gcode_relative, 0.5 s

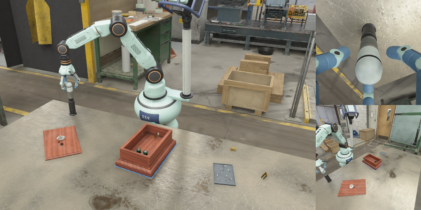R 262 -447 195, -1 0 -100, 50 -87 0, 62, tips 0 -39 147, 34 19 147, -33 19 147. Base. Camera 1560 698 907, -82 -34 -45, -39 92 2

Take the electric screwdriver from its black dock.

G91 G1 X0.4 Y-0.7 Z-51.2 A0.0 B0.0 C0.0 S61.8
